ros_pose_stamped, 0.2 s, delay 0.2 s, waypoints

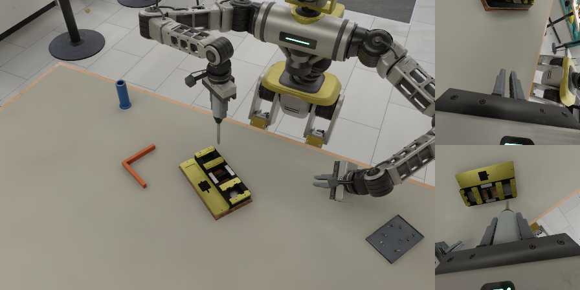R 372 -141 998, 1 0 -100, -50 -87 -1, 38. L 375 200 849, -24 -71 -67, -83 -20 52, 10. Base. Camera 1163 249 1799, -61 -30 -74, -45 89 0
right_pose: {position: {x: 0.3718, y: -0.1413, z: 0.9983}, orientation: {x: -0.966, y: 0.259, z: -0.003, w: 0.002}}
right_gripper: {position: 0.0376}
left_pose: {position: {x: 0.3754, y: 0.1996, z: 0.8491}, orientation: {x: 0.769, y: -0.492, z: 0.096, w: 0.397}}
left_gripper: {position: 0.0101}
base: {forward: 0.0000, left: 0.0000, turn_left: 0.000}

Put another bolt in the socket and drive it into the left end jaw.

right_pose: {position: {x: 0.3683, y: -0.1793, z: 0.9797}, orientation: {x: -0.966, y: 0.259, z: 0.000, w: -0.002}}
right_gripper: {position: 0.0276}
left_pose: {position: {x: 0.3676, y: 0.2990, z: 0.8395}, orientation: {x: 0.914, y: -0.325, z: 0.006, w: 0.241}}
left_gripper: {position: 0.0095}
